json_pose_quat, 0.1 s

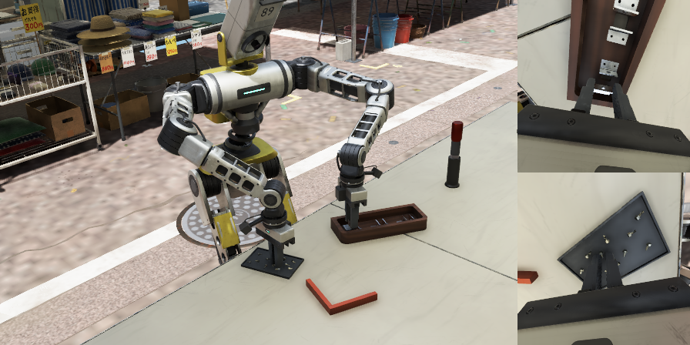R 501 -168 15, 0 0 -100, -99 -14 0, 9. L 491 93 51, 0 0 -100, 96 -28 0, 29. Base. Camera 1668 -807 930, -80 41 -43, 48 87 -6
{"right": {"position": [0.501, -0.168, 0.015], "rotation": [0.001, 0.756, -0.654, -0.001], "gripper": 0.009}, "left": {"position": [0.491, 0.093, 0.051], "rotation": [0.002, 0.800, 0.601, -0.002], "gripper": 0.029}, "base": [0.000, 0.000, 0.000]}

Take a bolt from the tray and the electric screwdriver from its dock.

{"right": {"position": [0.500, -0.168, 0.015], "gripper": 0.010}, "left": {"position": [0.492, 0.093, 0.039], "rotation": [0.002, 0.799, 0.601, 0.001], "gripper": 0.027}}
